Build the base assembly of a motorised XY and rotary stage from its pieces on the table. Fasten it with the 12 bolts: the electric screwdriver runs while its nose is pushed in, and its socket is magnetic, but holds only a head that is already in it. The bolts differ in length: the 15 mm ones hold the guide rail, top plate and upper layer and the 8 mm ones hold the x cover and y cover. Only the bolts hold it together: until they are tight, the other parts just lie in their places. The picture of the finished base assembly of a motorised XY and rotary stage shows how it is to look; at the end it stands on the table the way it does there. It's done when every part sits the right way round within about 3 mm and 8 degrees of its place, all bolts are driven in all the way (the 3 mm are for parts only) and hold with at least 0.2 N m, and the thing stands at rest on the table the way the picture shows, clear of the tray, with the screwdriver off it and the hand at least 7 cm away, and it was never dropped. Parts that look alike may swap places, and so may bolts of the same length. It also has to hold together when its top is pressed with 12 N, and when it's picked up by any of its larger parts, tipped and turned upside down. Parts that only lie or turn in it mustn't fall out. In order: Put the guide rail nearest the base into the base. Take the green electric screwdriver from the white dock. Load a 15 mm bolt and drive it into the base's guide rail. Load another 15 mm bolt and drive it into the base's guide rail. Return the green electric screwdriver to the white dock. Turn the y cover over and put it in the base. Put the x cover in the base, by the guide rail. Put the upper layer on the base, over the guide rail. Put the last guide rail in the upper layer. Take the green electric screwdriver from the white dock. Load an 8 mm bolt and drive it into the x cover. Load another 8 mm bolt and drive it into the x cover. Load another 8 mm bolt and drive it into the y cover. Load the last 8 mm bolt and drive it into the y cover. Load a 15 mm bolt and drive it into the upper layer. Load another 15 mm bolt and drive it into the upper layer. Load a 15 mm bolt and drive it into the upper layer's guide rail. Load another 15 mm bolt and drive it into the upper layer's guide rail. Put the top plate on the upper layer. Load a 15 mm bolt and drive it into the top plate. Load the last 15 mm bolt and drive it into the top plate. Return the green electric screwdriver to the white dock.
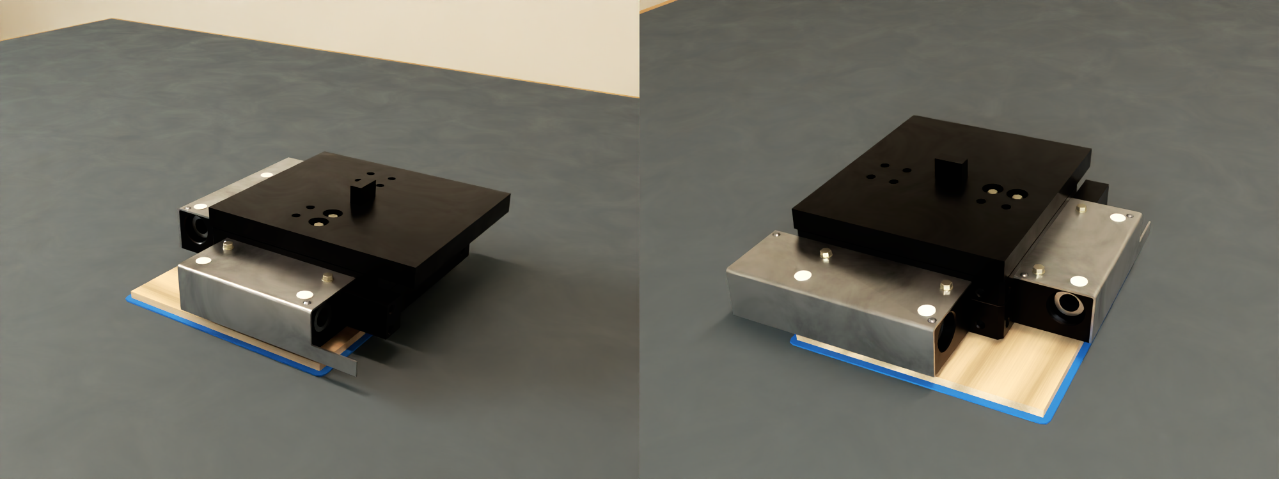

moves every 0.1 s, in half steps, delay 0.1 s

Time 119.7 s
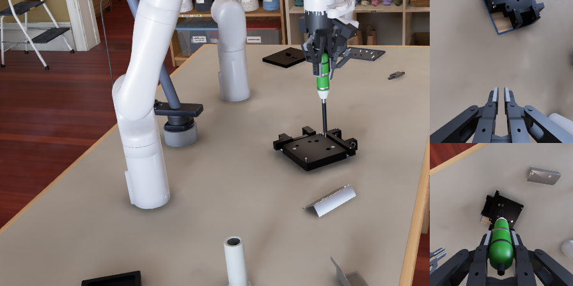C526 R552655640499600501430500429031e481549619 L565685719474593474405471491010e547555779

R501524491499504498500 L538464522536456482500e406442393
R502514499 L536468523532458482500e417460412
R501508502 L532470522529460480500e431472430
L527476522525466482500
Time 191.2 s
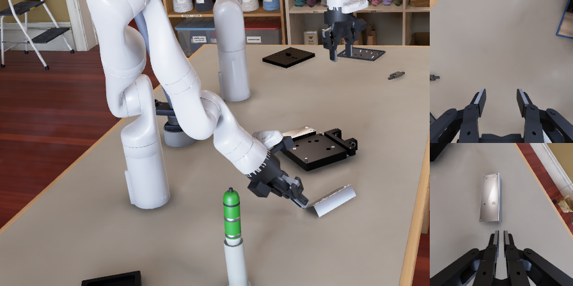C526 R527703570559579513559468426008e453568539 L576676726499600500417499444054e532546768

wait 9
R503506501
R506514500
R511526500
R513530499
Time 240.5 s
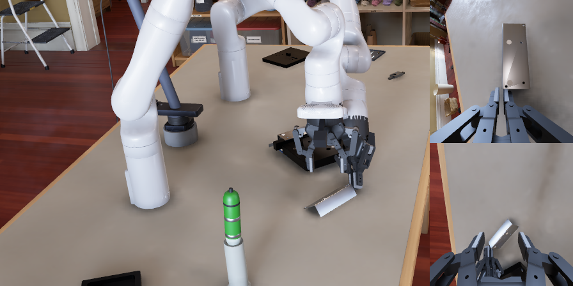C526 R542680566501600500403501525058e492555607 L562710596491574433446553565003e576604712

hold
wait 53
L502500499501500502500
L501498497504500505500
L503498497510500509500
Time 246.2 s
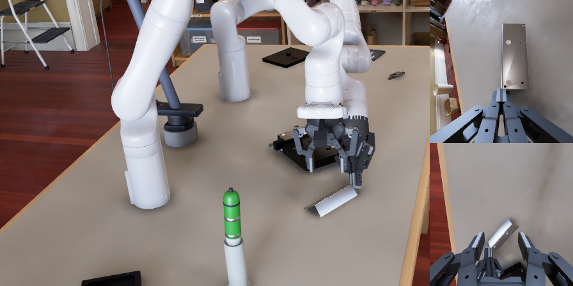C526 R542680566501600500403501525058e492555607 L562710596491574433446553565001e576604712

L505496496516500513500
L504496499522500517500e507532491
L504496499522500519500e496522478
L500494496522500519500
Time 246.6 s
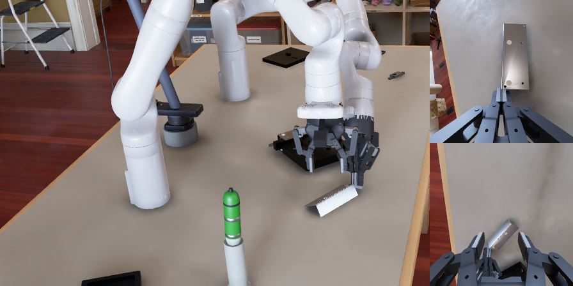C526 R542680566501600500403501525058e492555607 L563709595484579441441541570001e579610713

L500496496523500521500e479522457
L504494499525498520500
R503500501 L506494511526494524500
R505500507 L507494525526488522500e482514468
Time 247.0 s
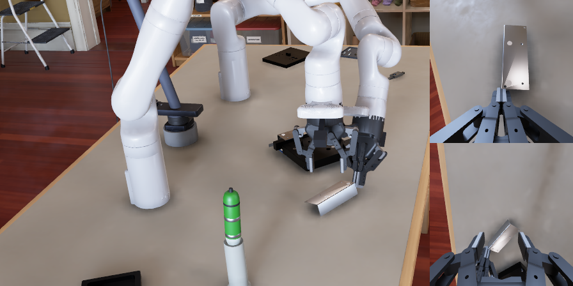C526 R542680566501600499403501525058e492555607 L564708595472585454436520575001e575614705

R513498517 L509498541520480518500
R523498532 L514500553513472512500
R538500550 L523500560507468506500e519444557
R546506566 L529500560501468502500
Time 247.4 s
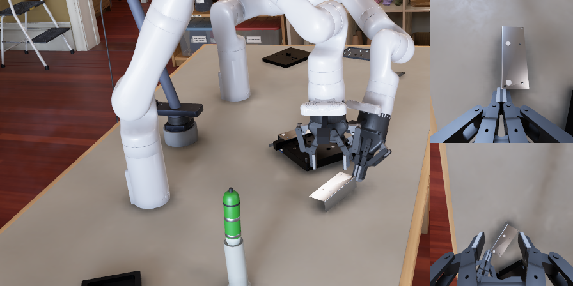C526 R545680569501600500403501525058e493555608 L566707602466586462426500567001e575613705

R553512576 L532500556500470500500
R555516577500502500500 L534498551500470500500
R557522581 L538498550500470500500
R554524580e535532547 L536500549500472500500
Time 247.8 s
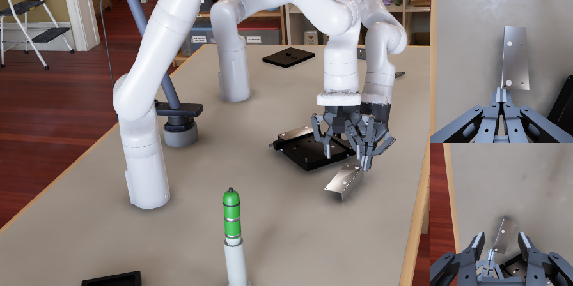C526 R555682584500600500403500526058e498559616 L572708614475586456412499548001e578602717

R549530573 L534500545500474500500
R544534558 L529500538500476500500
R535540542 L523498528502482499500
R521540528 L513498517502488499500
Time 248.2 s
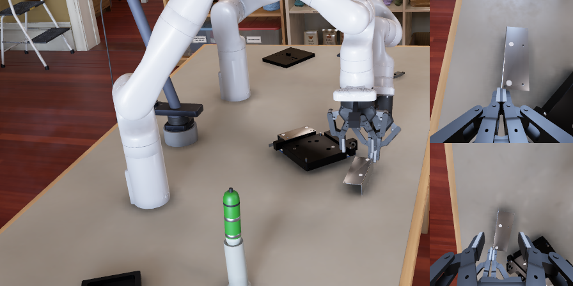C526 R566688599500600499403500526058e505565624 L579708623483586452405499531001e578595725

R511534511 L507500508
R506522504 L503502503500496500500
R502514499 L503500501500498500500
hold
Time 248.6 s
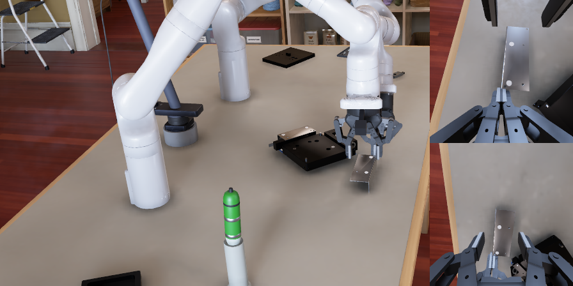C526 R569695603500600499403500526058e509570626 L581708625487586451403499525001e577592726

hold
hold
hold
hold
hold
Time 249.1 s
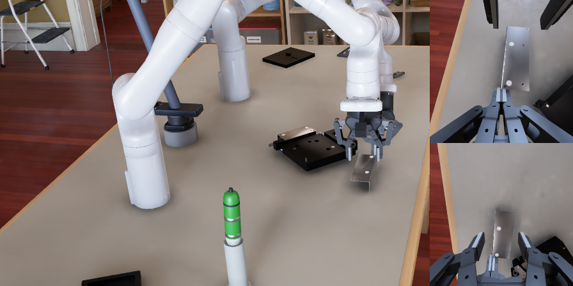C526 R569696602500600500403501526058e509570626 L581708625487586451403499525001e577592726

hold
hold
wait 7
R498502501501502502500
R498508501503502501500
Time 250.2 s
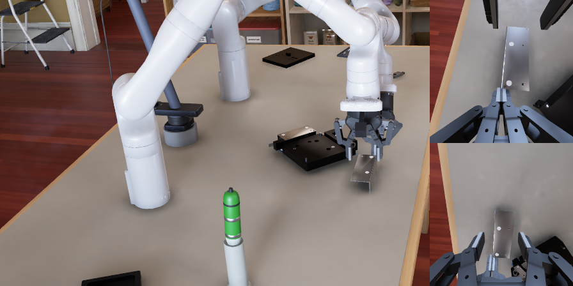C526 R569696602500600500403500526058e509570626 L581708625487586451403499525001e577592726

R498516501504504500500
R496524501504506500500
R495530504507508502500
R495532504507508502500
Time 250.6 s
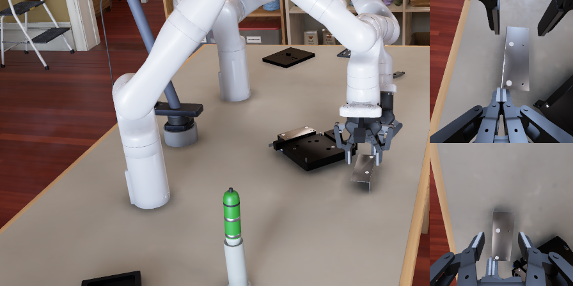C526 R569699603500600503404499529058e511571625 L581708625487586451403499525001e577592726

R496530500506506500500
R500526504
R500522500502502499500
R499516503
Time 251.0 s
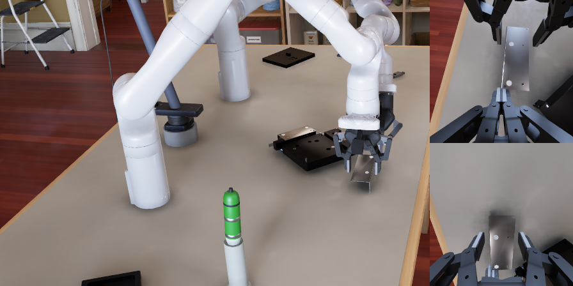C526 R568705603500600506405498533058e514574622 L581708625487586451403499525001e577592726

R500508500
hold
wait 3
R500498500500500500460
R500498500500500500460
